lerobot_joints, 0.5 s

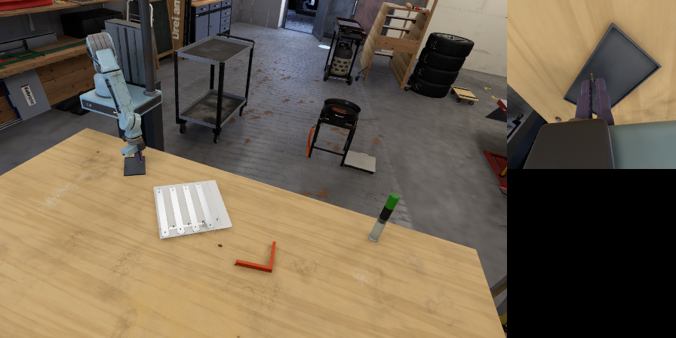R joints -40 58 13 102 -26 16 -19, 401 423 801, 3 18 -98, 99 -14 0, 6. Torso joints 576. Base. Camera 1412 1235 1691, -79 -19 -58, -32 94 12
{"j1.pos": -40.0, "j2.pos": 57.6, "j3.pos": 13.1, "j4.pos": 101.9, "j5.pos": -26.0, "j6.pos": 15.7, "j7.pos": -18.6, "grip.pos": 8, "t1.pos": 575.6, "forward.pos": 0.0, "left.pos": 0.0, "turn_left.pos": 0.0}

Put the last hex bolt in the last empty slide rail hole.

{"j1.pos": -48.5, "j2.pos": 60.7, "j3.pos": 10.4, "j4.pos": 83.8, "j5.pos": -39.3, "j6.pos": 56.5, "j7.pos": -39.7, "grip.pos": 0, "t1.pos": 575.6, "forward.pos": 0.0, "left.pos": 0.0, "turn_left.pos": 0.0}
